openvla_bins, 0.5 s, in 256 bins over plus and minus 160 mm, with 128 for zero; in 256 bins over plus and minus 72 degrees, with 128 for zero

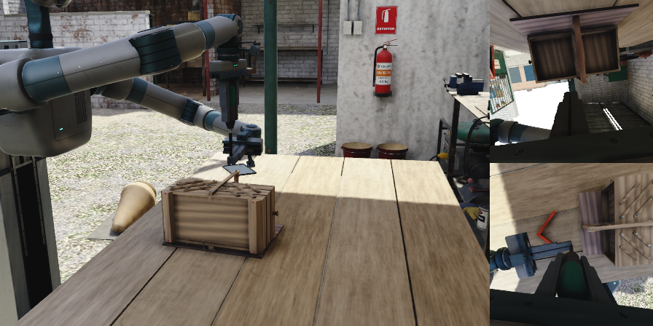R -45 -138 1486, 1 96 27, -55 23 -80, 32. L -40 -9 1531, -24 33 -91, 97 5 -24, 2. Base. Camera 1329, -2 -96 -26

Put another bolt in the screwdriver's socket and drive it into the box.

129 133 129 128 128 128 45 128 128 128 128 128 128 0 128 128 128
